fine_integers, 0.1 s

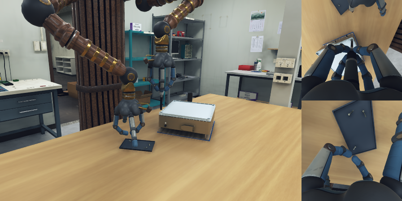R 504 -262 793, 0 0 -100, -51 -86 0, 6, tips 0 -12 163, 146 0 158, 0 13 163, -146 0 157. L 535 -71 999, 2 1 -100, -71 -70 -2, 22, tips 0 20 178, 21 0 178, 0 -22 178, -21 0 178. Base. Camera 1210 -852 1198, -67 70 -25, 72 69 1
50400,-26247,79323,-30315,8235,36,590,0,-1242,16292,14553,4,15790,33,1308,16275,-14566,18,15715,53532,-7108,99945,-28818,12046,-192,2246,0,2028,17759,2068,-1,17796,-28,-2178,17785,-2139,26,17796,0,0,0

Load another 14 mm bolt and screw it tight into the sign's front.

50497,-26330,79128,-30317,8236,37,602,0,-1159,16311,14559,5,15784,34,1320,16272,-14570,19,15709,53525,-7105,100036,-28815,12047,-186,738,0,-281,16262,-1434,78,15295,72,1219,15385,1375,-9,15383,-6,3,1
